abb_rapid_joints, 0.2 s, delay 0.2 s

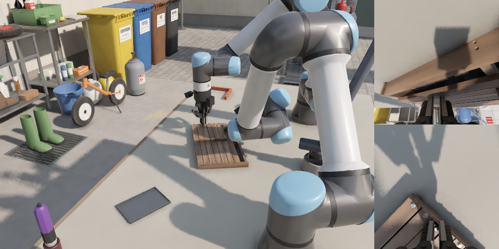R joints 19 17 117 132 93 39, 488 -143 814, -3 -6 -100, -34 -94 7, 6. L joints 60 35 121 194 121 34, 360 -110 811, 71 -20 -68, 26 97 -1, 8. Camera 72 1046 1454, 34 -82 -47, -93 -38 -2
T_ROB_R: MoveAbsJ [19.1,16.8,117.2,131.8,92.8,38.9], vmax, fine, tool0;
T_ROB_R: g_MoveTo 5.7;
T_ROB_L: MoveAbsJ [59.5,35.2,121.2,194.4,120.8,33.7], vmax, fine, tool0;
T_ROB_L: g_MoveTo 8.0;

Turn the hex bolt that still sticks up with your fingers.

T_ROB_R: MoveAbsJ [19.0,17.2,117.4,132.2,92.7,38.9], vmax, fine, tool0;
T_ROB_R: g_MoveTo 0.0;
T_ROB_L: MoveAbsJ [59.1,36.4,121.1,194.0,119.7,33.8], vmax, fine, tool0;
T_ROB_L: g_MoveTo 8.5;
